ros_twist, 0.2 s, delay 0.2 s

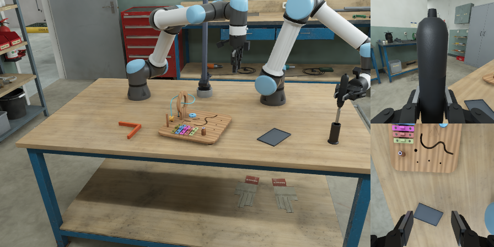R 441 225 330, 0 -2 -100, -98 18 0, 56. L 509 681 230, 76 -64 -9, -64 -76 1, 30. Camera 1915 318 796, -87 -21 -46, -21 98 -5

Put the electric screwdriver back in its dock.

right_twist: {linear: {x: 0.000, y: 0.000, z: 0.000}, angular: {x: 0.00, y: 0.00, z: 0.00}}
right_gripper: {position: 0.056}
left_twist: {linear: {x: 0.000, y: 0.000, z: -0.020}, angular: {x: 0.00, y: 0.00, z: 0.00}}
left_gripper: {position: 0.000}
